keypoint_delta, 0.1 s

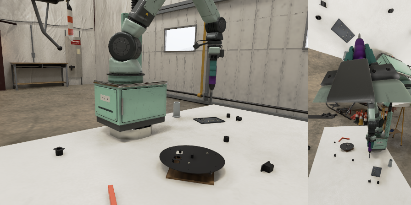R 286 60 1097, 0 100 0, -22 0 -97, 34. Camera 1091, 0 19 98, 100 -2 0

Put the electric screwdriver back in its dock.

R479497548494500490505500509
